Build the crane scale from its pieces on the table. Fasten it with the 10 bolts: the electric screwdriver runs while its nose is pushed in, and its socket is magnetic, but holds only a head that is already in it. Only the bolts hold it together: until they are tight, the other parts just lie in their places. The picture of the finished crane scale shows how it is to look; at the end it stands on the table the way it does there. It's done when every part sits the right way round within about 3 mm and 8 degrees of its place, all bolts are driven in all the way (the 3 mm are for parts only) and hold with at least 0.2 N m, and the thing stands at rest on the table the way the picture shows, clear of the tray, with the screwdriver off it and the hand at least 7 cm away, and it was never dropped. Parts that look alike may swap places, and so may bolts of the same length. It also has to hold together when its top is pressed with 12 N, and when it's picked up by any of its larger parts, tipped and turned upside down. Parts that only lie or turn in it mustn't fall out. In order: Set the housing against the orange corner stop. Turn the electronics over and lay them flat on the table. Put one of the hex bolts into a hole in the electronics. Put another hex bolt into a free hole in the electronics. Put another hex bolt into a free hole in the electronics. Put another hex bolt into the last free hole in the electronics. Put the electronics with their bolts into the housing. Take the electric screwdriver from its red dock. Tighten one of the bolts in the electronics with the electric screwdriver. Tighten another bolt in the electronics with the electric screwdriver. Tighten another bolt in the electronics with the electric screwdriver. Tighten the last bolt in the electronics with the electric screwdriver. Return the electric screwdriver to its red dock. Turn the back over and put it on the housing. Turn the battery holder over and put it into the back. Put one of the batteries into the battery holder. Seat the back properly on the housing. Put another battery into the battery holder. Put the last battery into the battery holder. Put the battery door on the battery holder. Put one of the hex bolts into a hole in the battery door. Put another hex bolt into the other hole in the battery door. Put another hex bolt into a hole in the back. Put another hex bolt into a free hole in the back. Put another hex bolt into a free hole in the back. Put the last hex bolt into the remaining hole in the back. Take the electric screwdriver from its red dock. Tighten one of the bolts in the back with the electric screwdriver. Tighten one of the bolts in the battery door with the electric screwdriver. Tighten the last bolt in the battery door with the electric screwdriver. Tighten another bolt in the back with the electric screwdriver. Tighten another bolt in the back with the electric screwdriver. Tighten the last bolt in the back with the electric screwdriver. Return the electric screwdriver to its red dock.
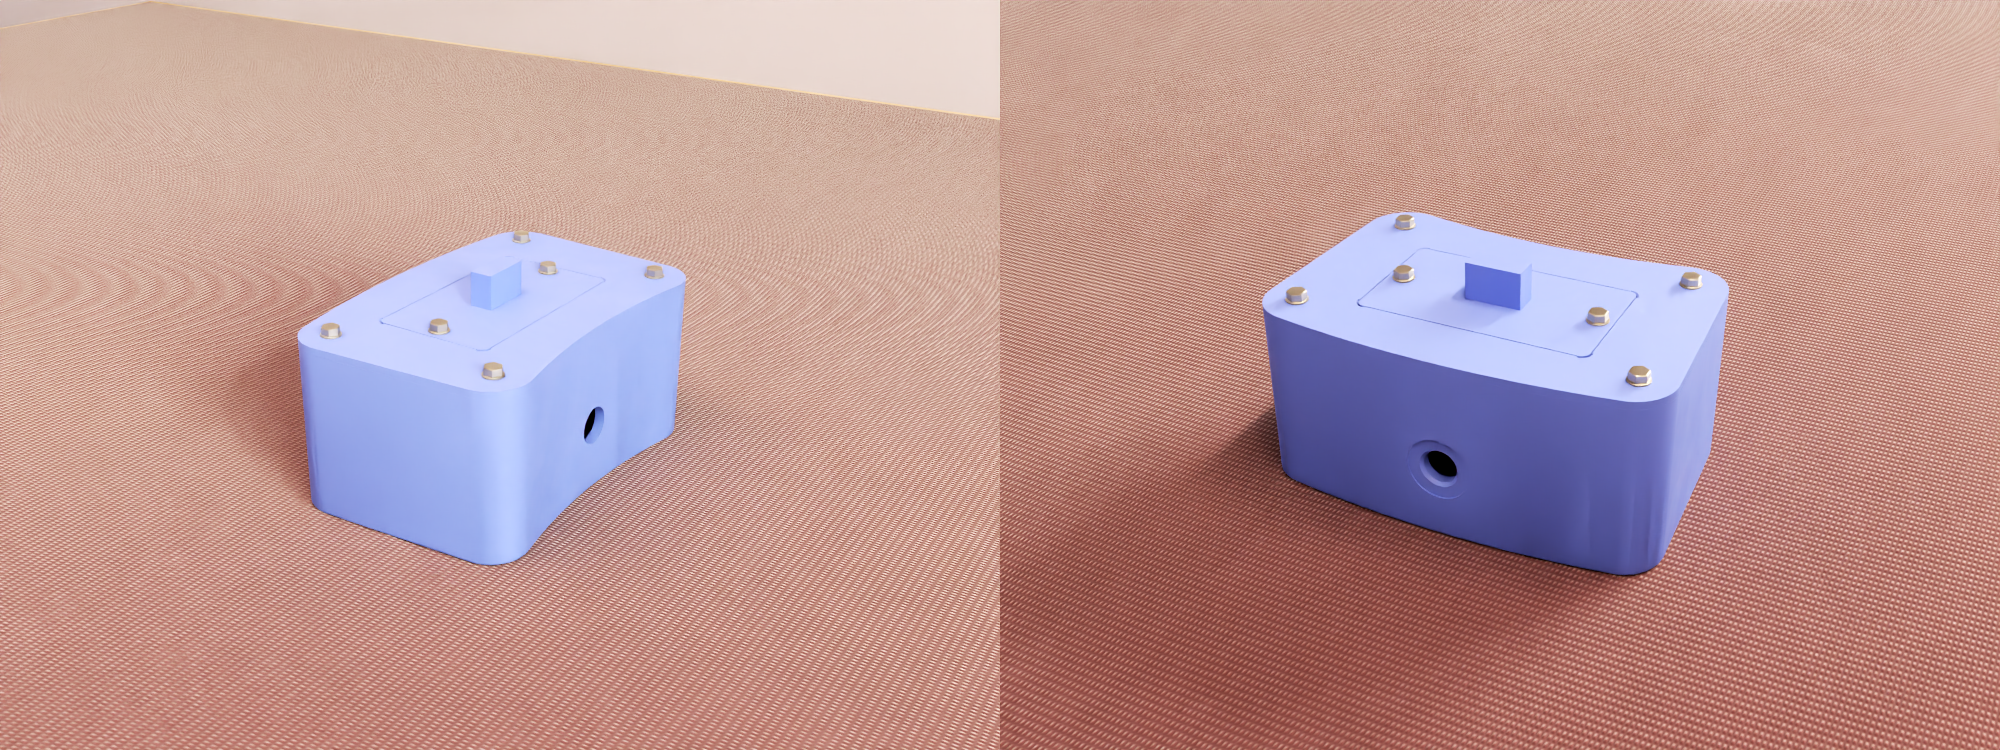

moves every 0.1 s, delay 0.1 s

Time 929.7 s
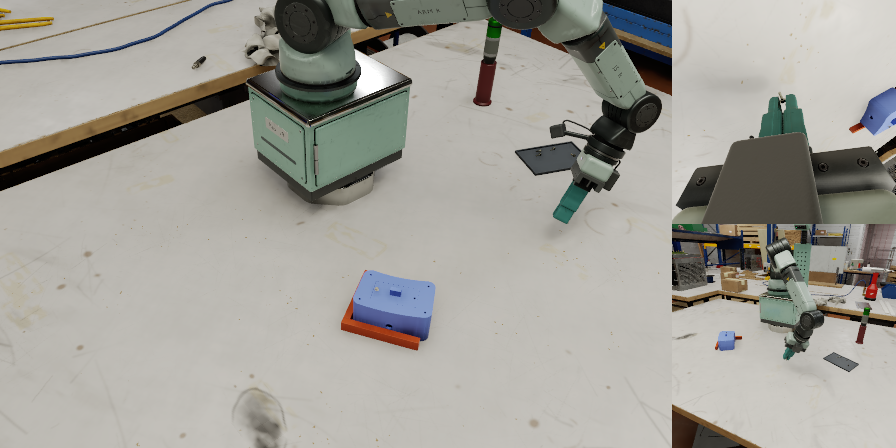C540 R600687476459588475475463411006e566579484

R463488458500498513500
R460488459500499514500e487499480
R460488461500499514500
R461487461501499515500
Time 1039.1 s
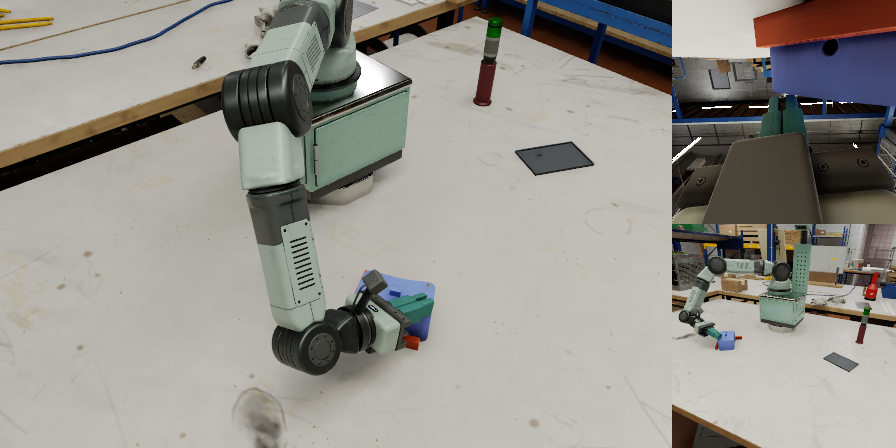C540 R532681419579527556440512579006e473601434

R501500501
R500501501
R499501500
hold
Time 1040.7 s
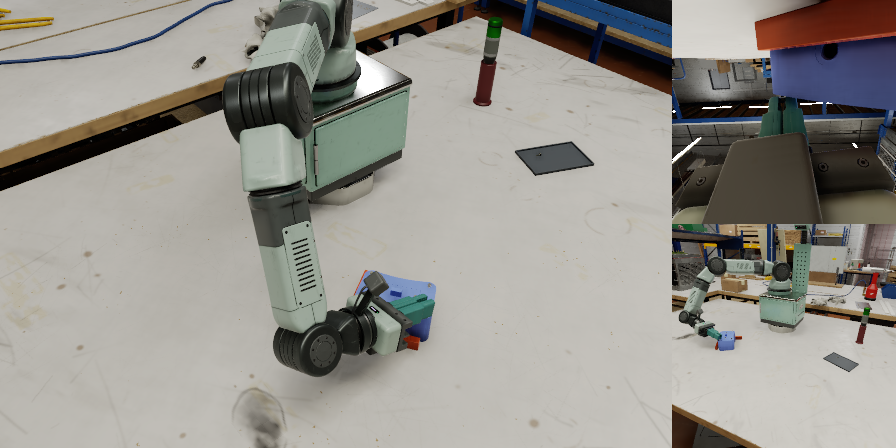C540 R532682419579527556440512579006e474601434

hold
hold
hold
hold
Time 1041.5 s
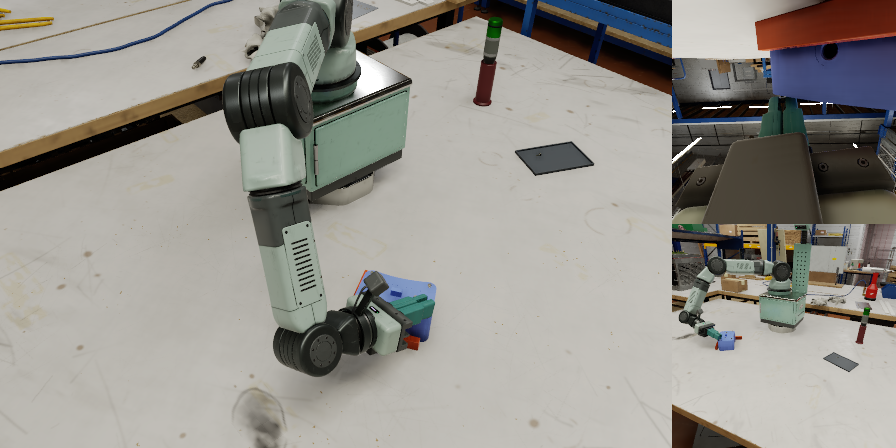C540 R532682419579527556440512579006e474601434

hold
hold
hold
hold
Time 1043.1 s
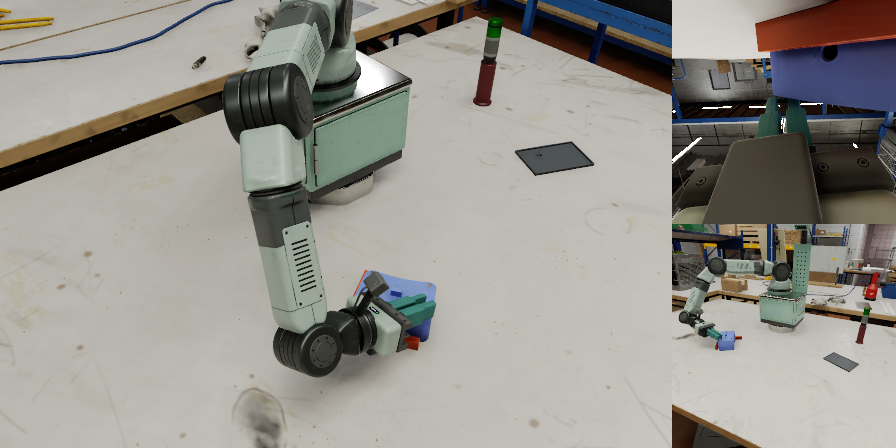C540 R532682419579527556440512579011e474601434

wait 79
R501496500
R502490500
R513486504499500502500
R528485510497500506500
R539488515493501510500
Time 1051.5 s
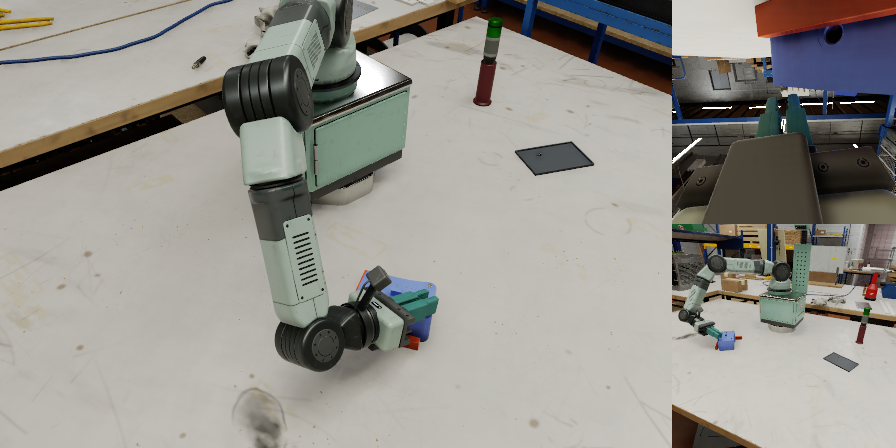C540 R534679419578528556440512579011e474597434

R539493517490501514500e524455507
R538497518489501516500
R536500518490502517500
R537501520489502517500
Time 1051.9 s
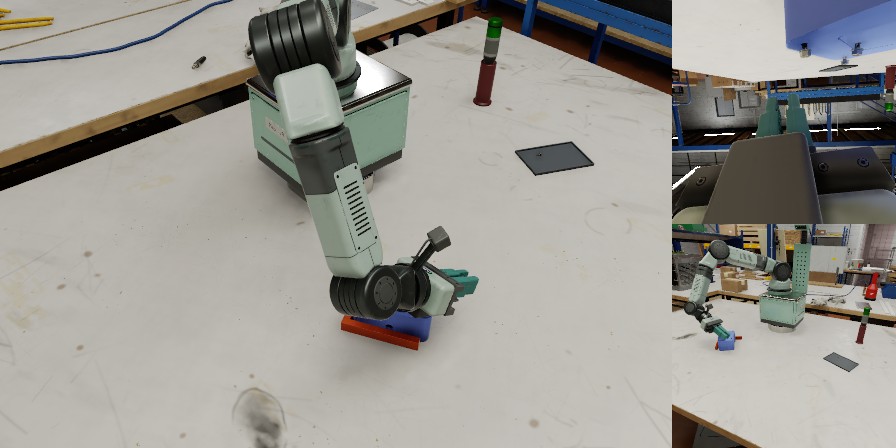C540 R550676426572548550439510578011e485580436

R536502522489501517500
R533502523489501516500
R533500524489501517500
R530500526489501517500
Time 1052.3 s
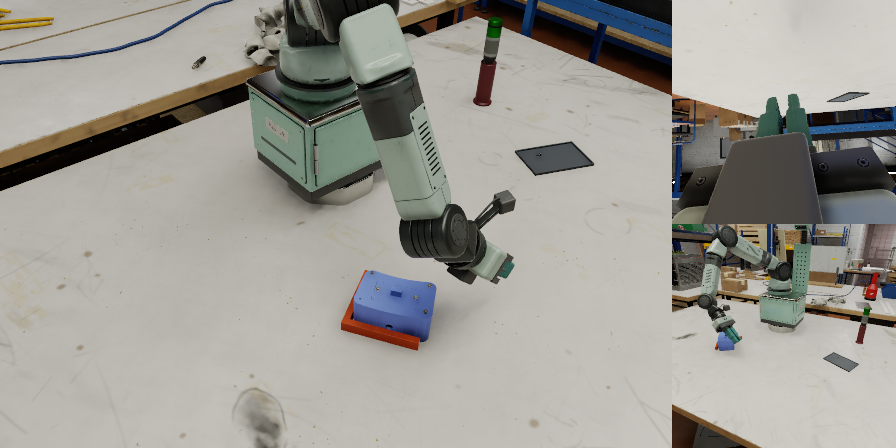C540 R566676436558571539438507578011e502565444

R528499529489501516500
R526501529489501517500
R527502529489501517500
R526502530489501517500
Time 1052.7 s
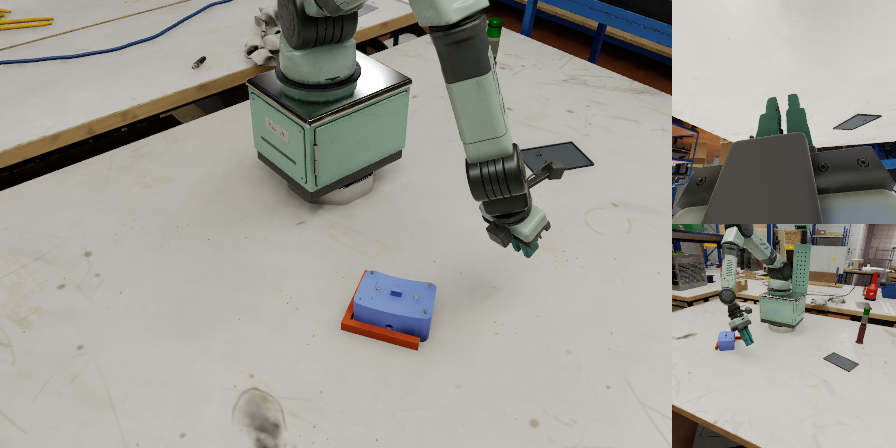C540 R578676447539589526438504578011e523554458

R523502530489502516500
R523503533489502516500
R522503535489502516500
R524502540491503514500
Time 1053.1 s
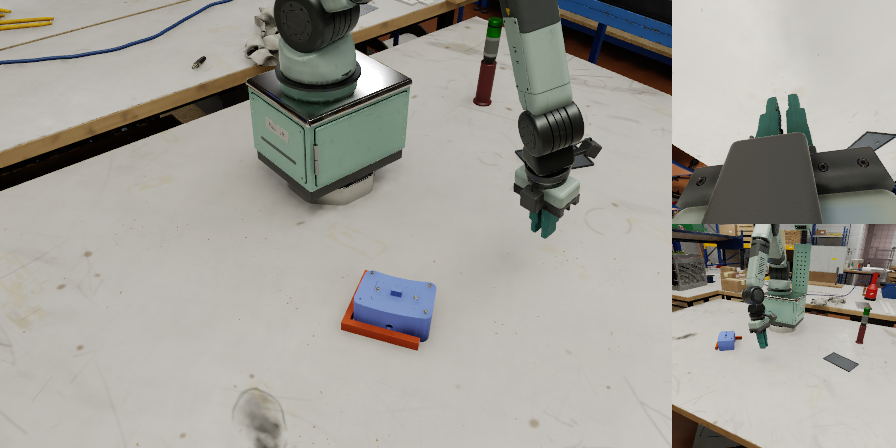C540 R588678460517598510439502579011e547550483

R526501544494505511500
R526501547497507507500
R524501548499507503500
R519502549499507500500
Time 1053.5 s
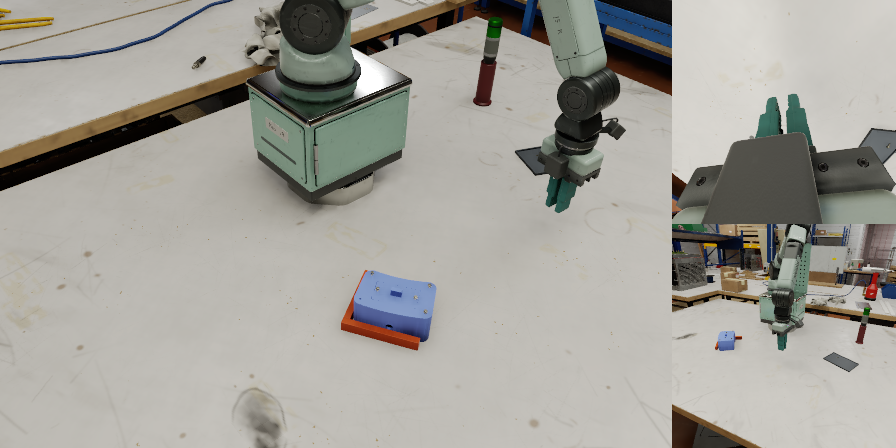C540 R599678479501600501445500583011e562554511

R515502553500507499500
R512502554500508500500
R511502551500508500500
R511504552500507500500
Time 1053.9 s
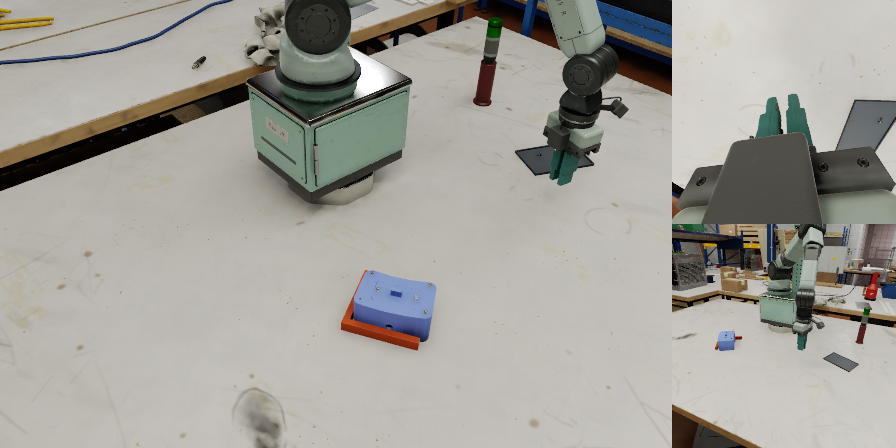C540 R605679500501600500454500589011e564555528

R509507553500507500500
R507509554500507500500
R504510553501507500500
R501515554501507500500
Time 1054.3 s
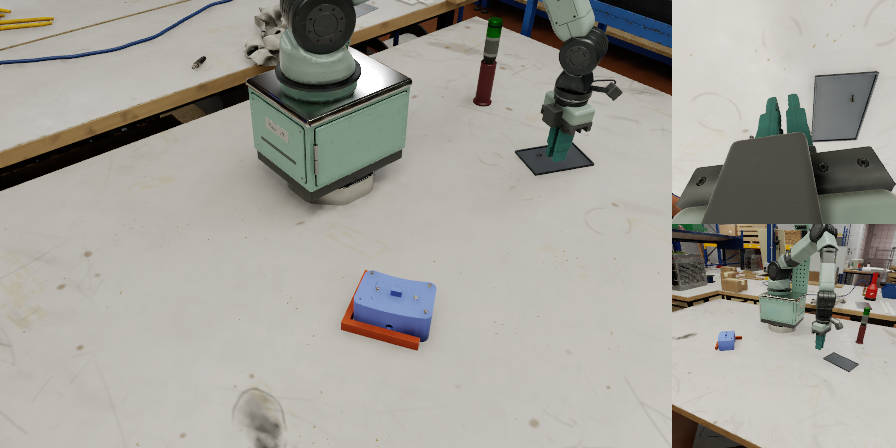C540 R609681522501600499464501593011e563558544

R499519553500507500500
R497523544500505500500
R497523532500503500500
R498521519
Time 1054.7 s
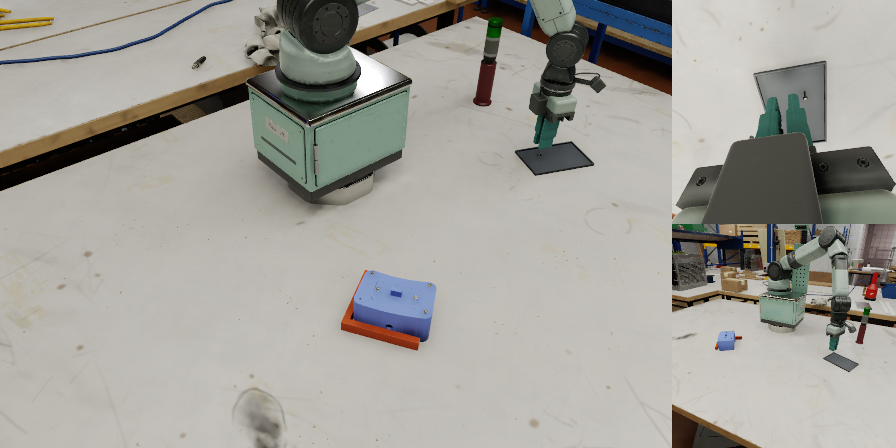C540 R609689544500600500473500596011e562565558

R498516509500501500500
R499510502
hold
hold
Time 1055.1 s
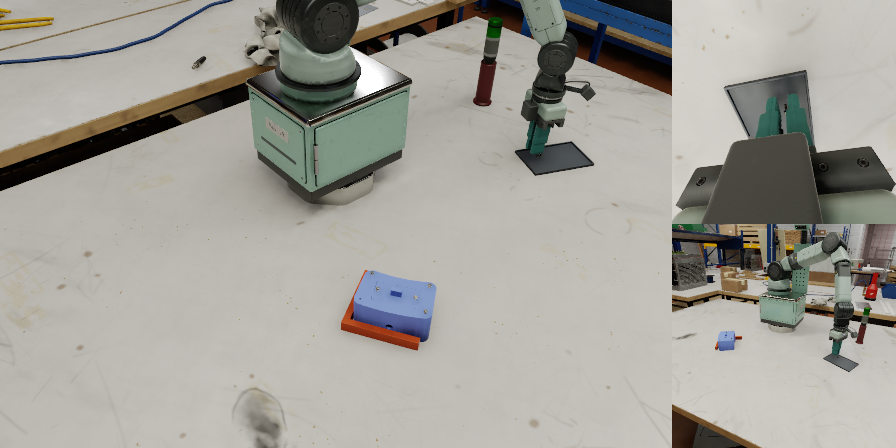C540 R608696549500600500475500597011e563570562

hold
R500500500
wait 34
R501500500
R507501502
R515502504
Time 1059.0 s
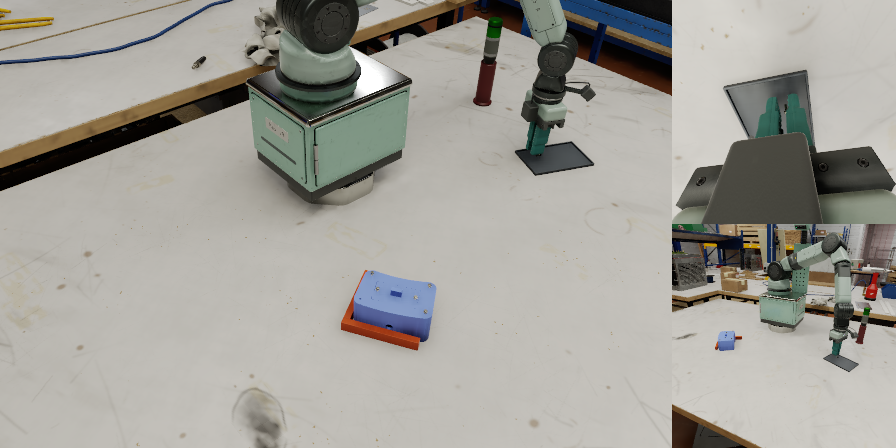C540 R609696549500600500475500597011e563570561

R516503504
R513504503
R507506502
R503506501
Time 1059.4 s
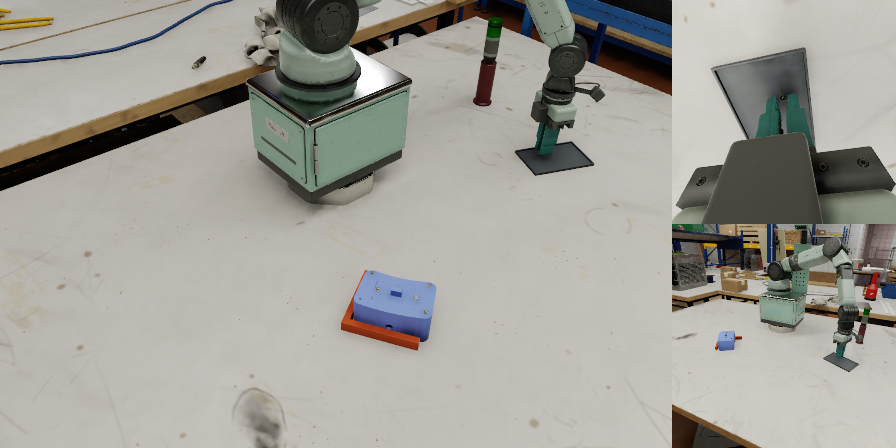C540 R615698551500600500475500597011e565575562

R501505500
R501505500
R501504500
hold
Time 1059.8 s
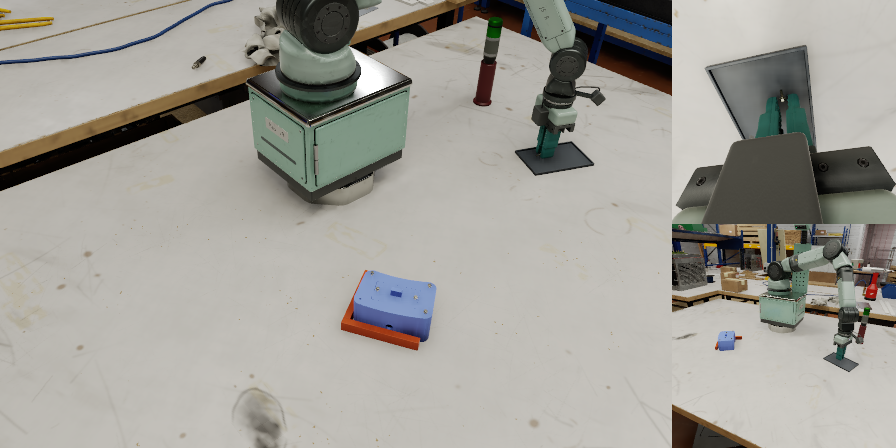C540 R615700551500600500475500597011e566577562

hold
R500499500500500499496
hold
R500500500500500500496
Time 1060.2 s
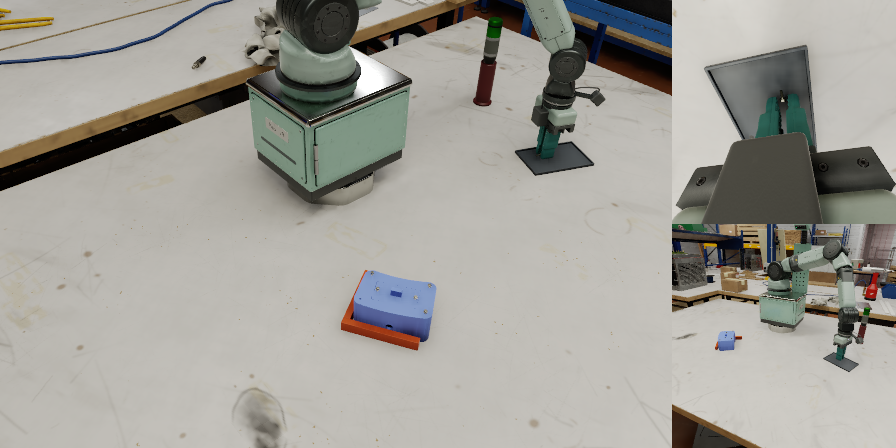C540 R615700551501600500475500597011e566577562

hold
R500500500500500500497
hold
hold
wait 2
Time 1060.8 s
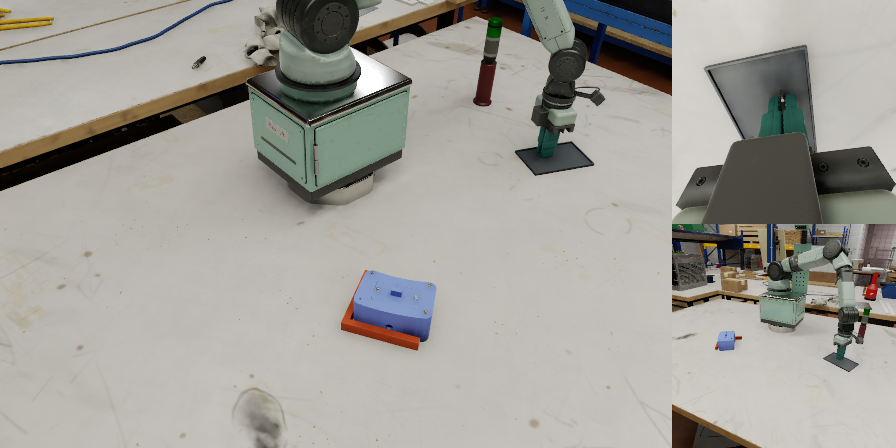C540 R615700551501600500475500597006e566577562

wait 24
R500499500
R499493500
R499484498
R499473493
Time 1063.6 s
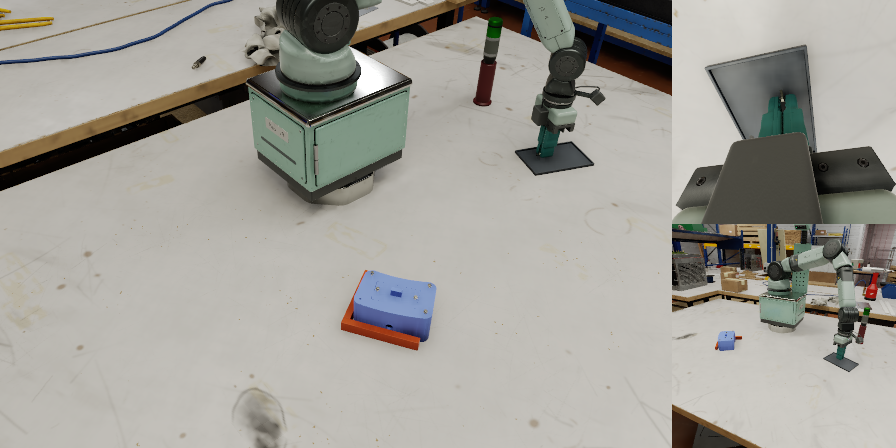C540 R615699551501600500475500597006e565576562

R498464487500501500500
R496462477
R494465467
R489469459500501501500
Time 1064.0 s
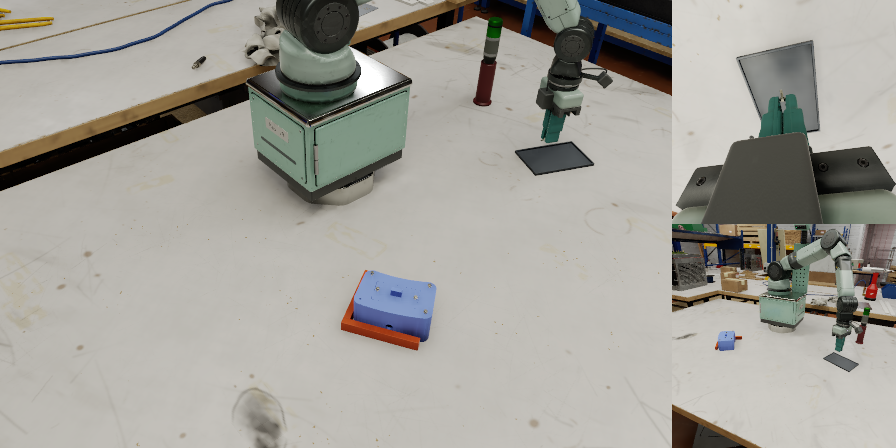C540 R614685545501600500476500597006e562565559

R486473454
R483480453500502500500
R481484453
R478484452
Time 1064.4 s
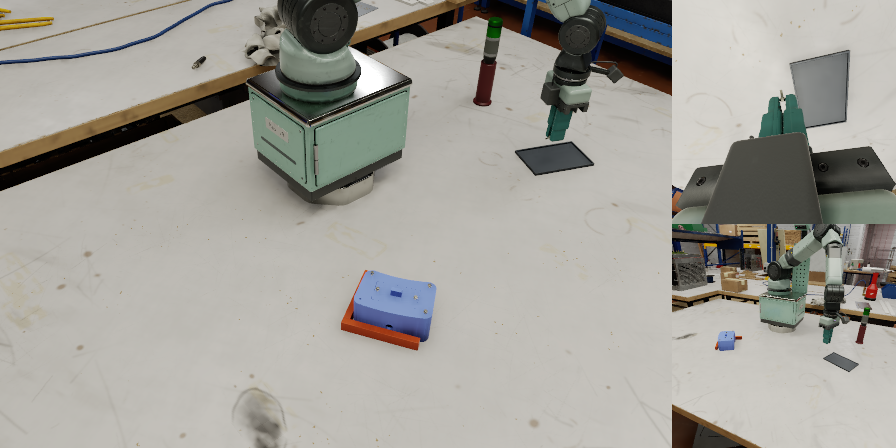C540 R609674527501600500477500597006e559554549

R476485452500501501500
R475488451
R474490449500502500500
R475491454
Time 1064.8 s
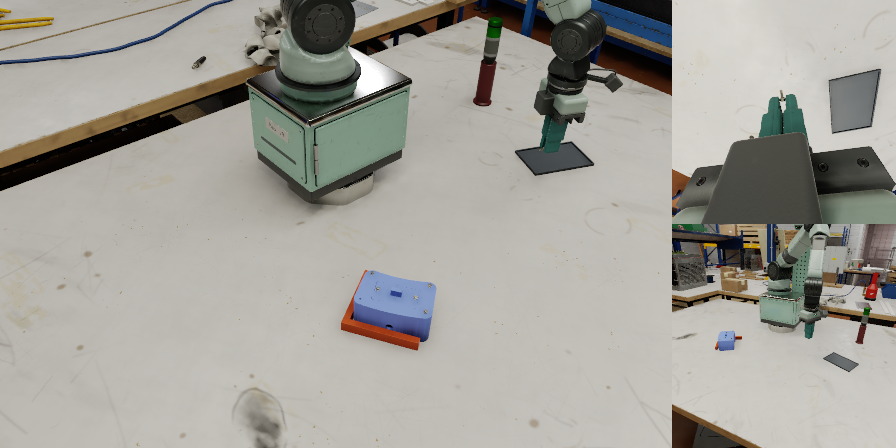C540 R599668506500600500479500598006e556546536

R474491456
R470492456499501501500
R468494458500502500500
R467496458501502496500
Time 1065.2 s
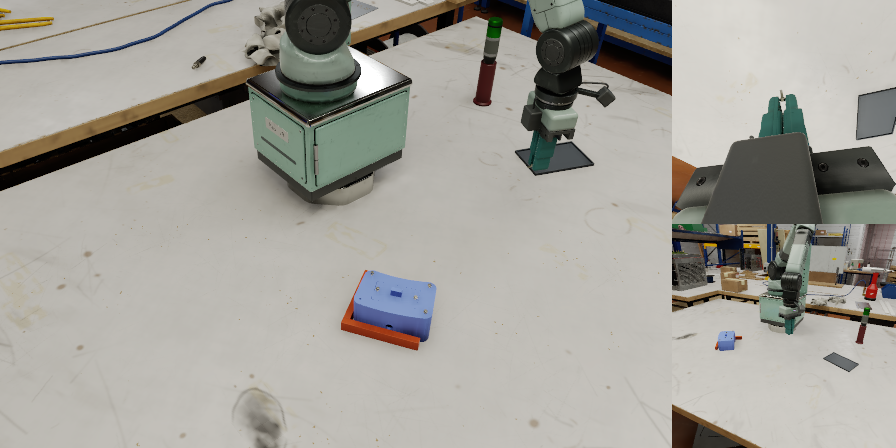C540 R587664487501600500481500598006e552541523

R468498459502501491500
R469499462502500487500e468485447
R470499465503500483500e462488444
R473500470503500483500
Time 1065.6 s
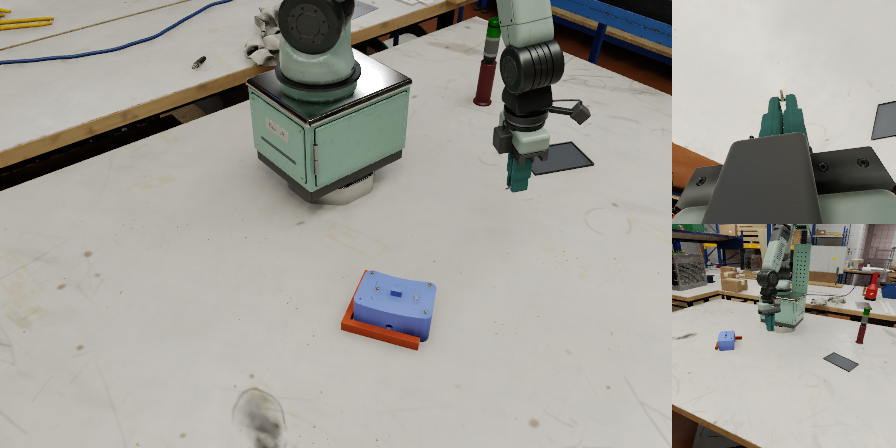C540 R573663469512599502482500598006e542535504

R473500472503500483500
R473499472503500483500
R470499469503500481500e458506456
R467498469503500480500
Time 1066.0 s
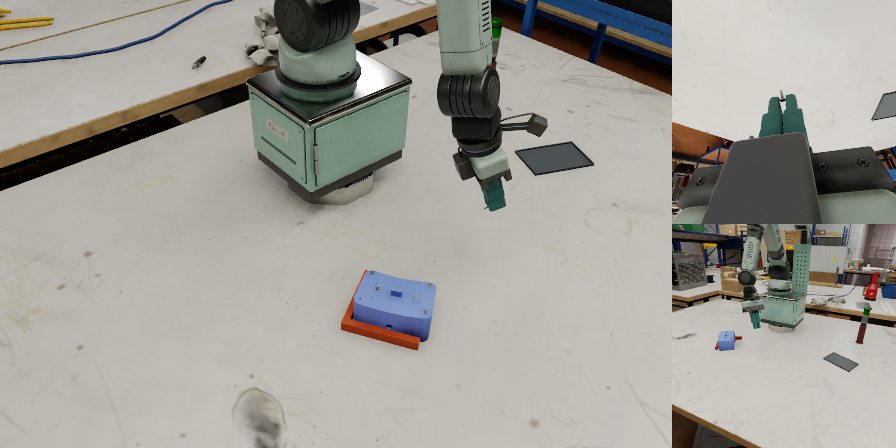C540 R562663457536593507483500599006e524534481

R465498471503499480500
R464499473503499481500
R461500472504500481500
R462501474504500481500
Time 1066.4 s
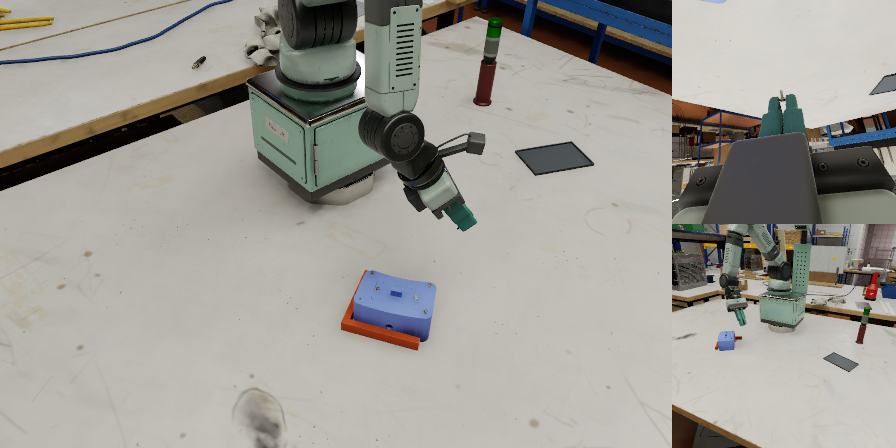C540 R547662444561578510483501598006e508539465

R461502475504500481500
R462504479504500481500
R461506483503500481500
R459510484503500480500
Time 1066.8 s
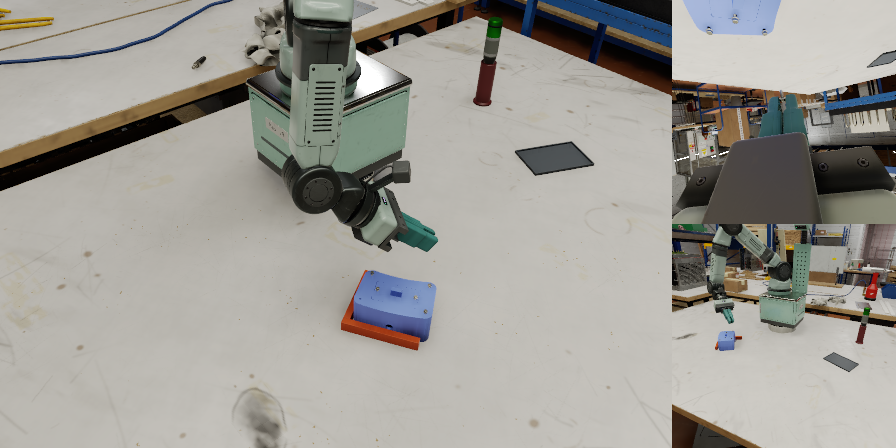C540 R531663434580558514483500598006e491552451

R460513485504500481500
R460519487504500483500
R465523490503500485500
R475525494502500490500
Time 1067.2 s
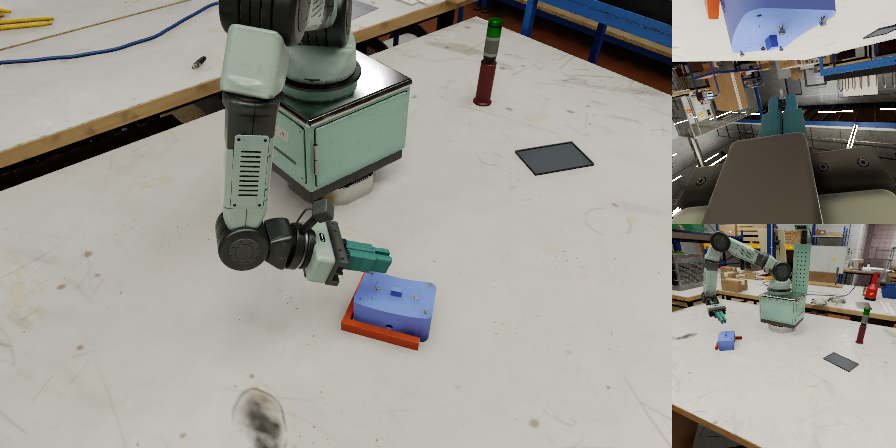C540 R514668428593533517482500598006e472571441

R487523497501500495500
R495518499
R498513499
R500507499
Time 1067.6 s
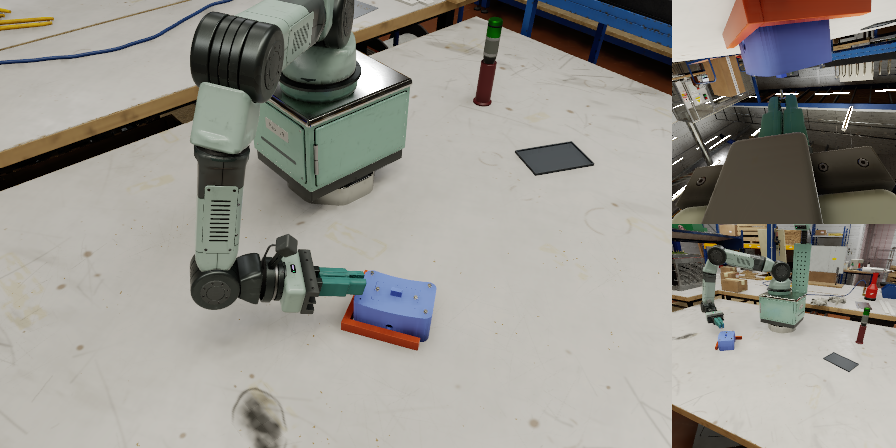C540 R506678426596523517482500598006e464587438

R500503500
hold
hold
hold
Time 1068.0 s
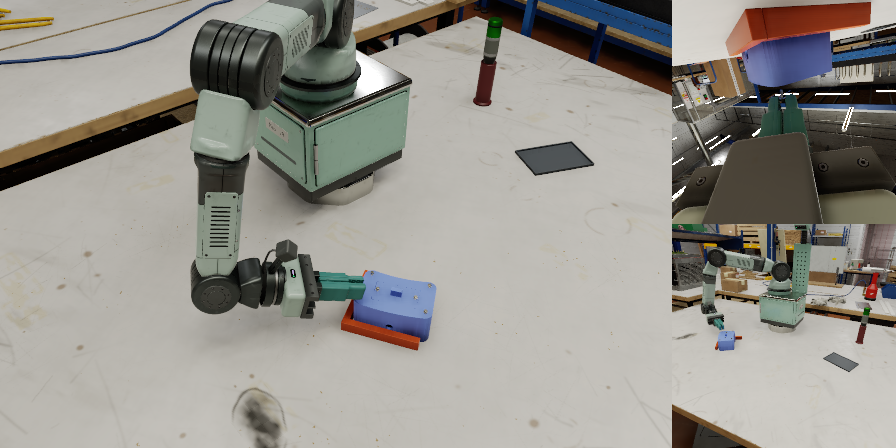C540 R506680426596523517482500598006e464588437

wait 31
R501502500
R502504500
R502504500
R500503500
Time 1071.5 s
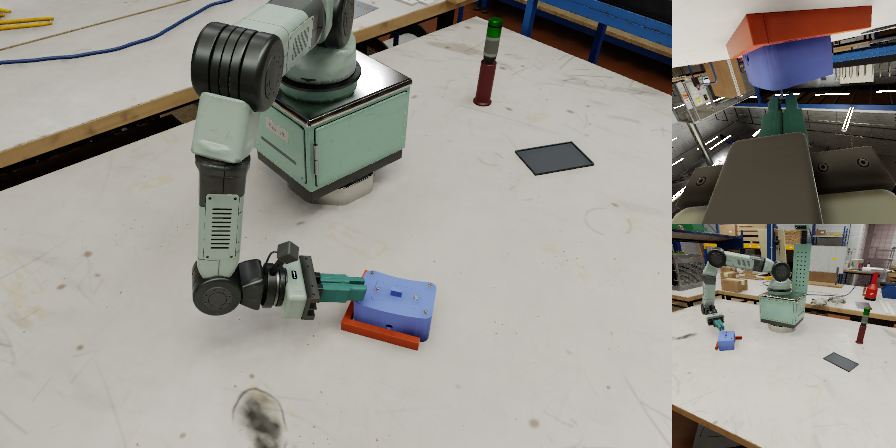C540 R507681426596523517482500598006e464589437

R500502500
R500501499
R500501500
R501500501
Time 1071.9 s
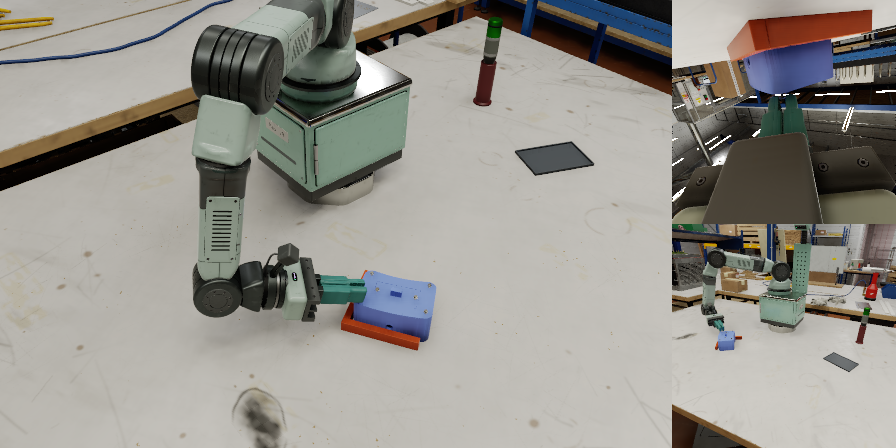C540 R507681426596523517482500598006e464590437

R500500502
hold
R499500500
R499500499
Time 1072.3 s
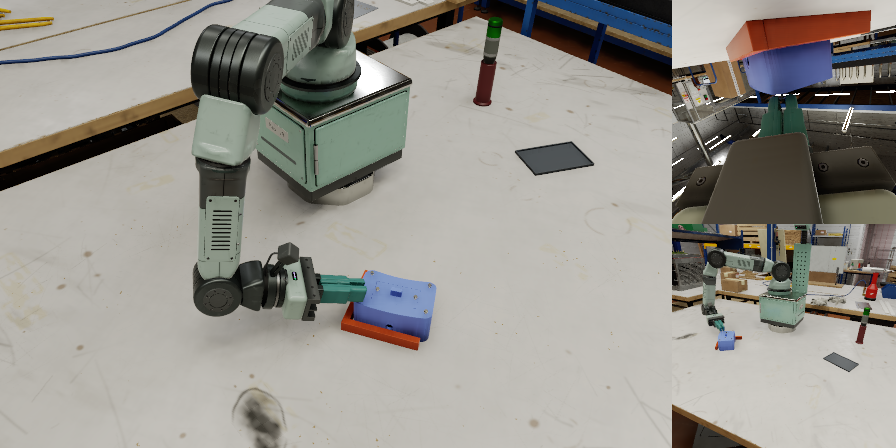C540 R507681426596524517482500598006e464590437

R500500499
R501501500
hold
R500500501
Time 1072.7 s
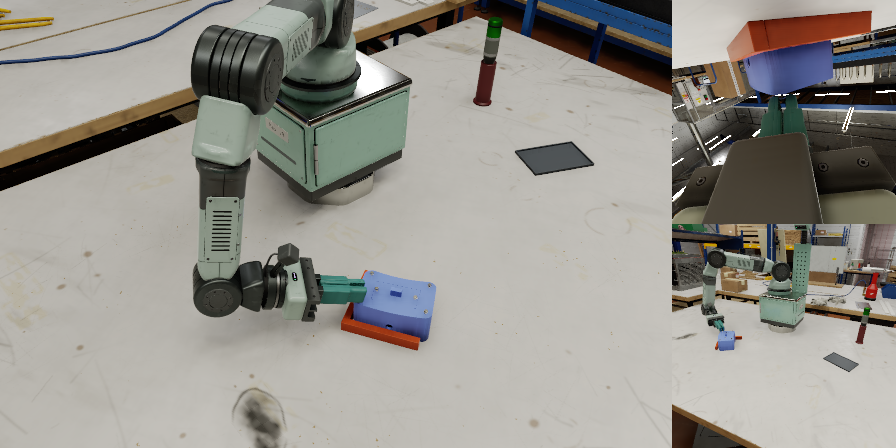C540 R507682426596524517482500598006e464590437

hold
hold
R500501500
R501501500
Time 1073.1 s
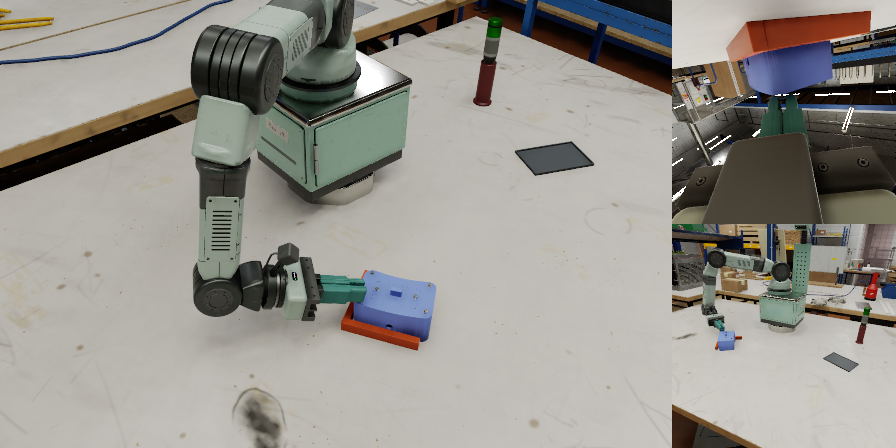C540 R507682426596524517482500598006e464590437

R501501500
hold
hold
hold
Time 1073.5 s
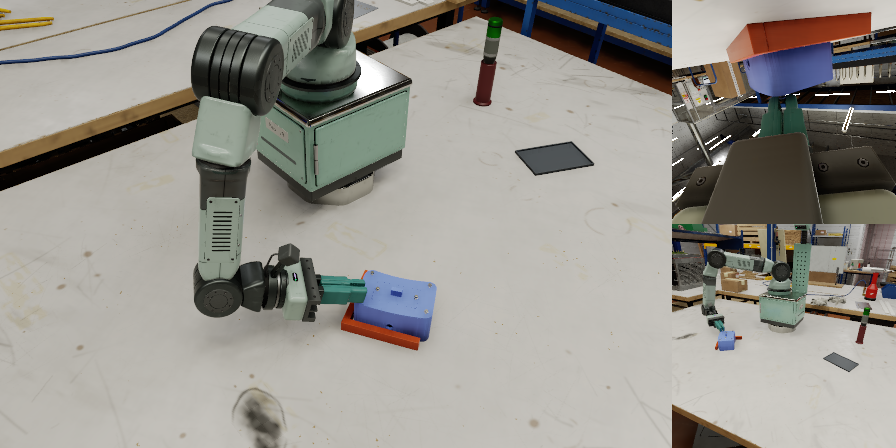C540 R507682426596524517482500598006e464590437

hold
hold
hold
hold
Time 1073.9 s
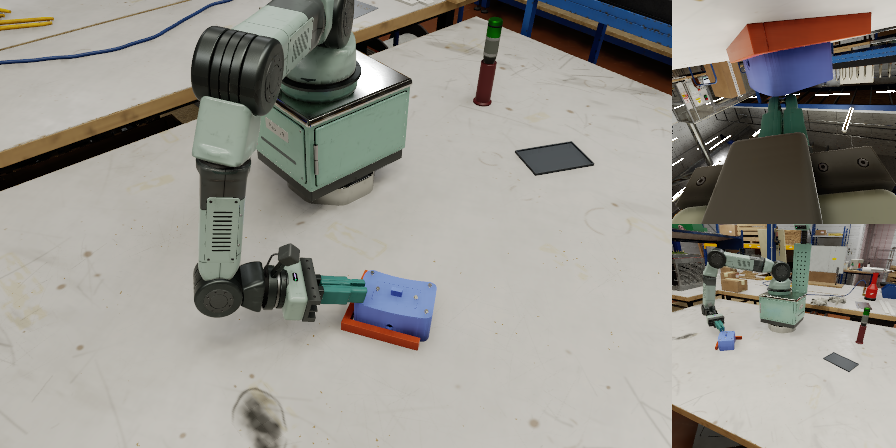C540 R507682426596524517482500598006e464590437

R500501500
R500502500500500500505
hold
hold
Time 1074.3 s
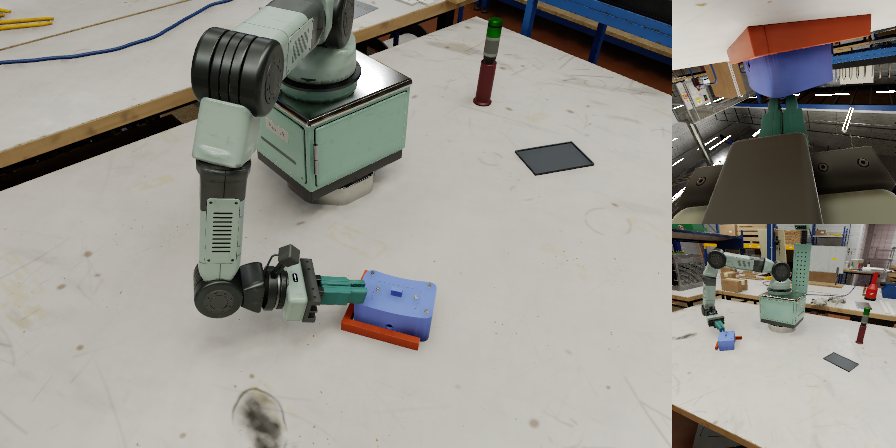C540 R507682426596524517482500598006e464591437

hold
R500500500
hold
hold
